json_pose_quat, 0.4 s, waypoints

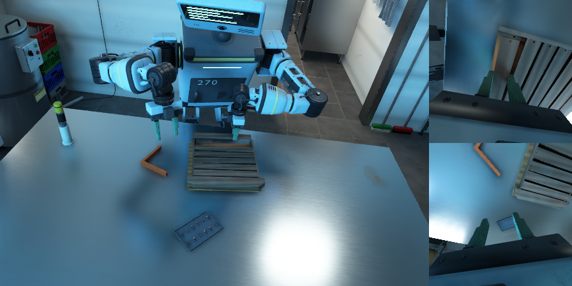R 562 -259 268, 13 5 -99, -35 94 0, 52. L 337 50 76, 0 -1 -100, 99 -13 0, 30. Base. Camera 1437 -280 937, -76 17 -63, 16 99 7
{"right": {"position": [0.562, -0.259, 0.268], "rotation": [0.067, -0.178, 0.982, 0.014], "gripper": 0.052}, "left": {"position": [0.337, 0.050, 0.076], "rotation": [0.006, 0.751, 0.660, -0.005], "gripper": 0.030}, "base": [0.000, 0.000, 0.000]}

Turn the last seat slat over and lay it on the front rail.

{"right": {"position": [0.562, -0.258, 0.268]}, "left": {"position": [0.339, 0.056, 0.049], "rotation": [0.016, 0.751, 0.660, -0.018], "gripper": 0.015}}
